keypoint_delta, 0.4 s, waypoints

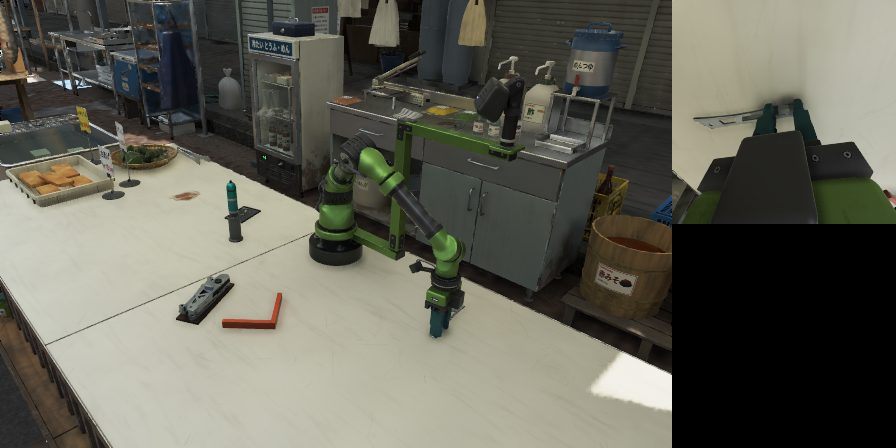R 261 768 977, 0 100 0, -60 0 -80, 28. Camera 785, 0 45 89, 100 -1 0

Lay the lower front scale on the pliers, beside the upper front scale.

R500500501498500496503500504
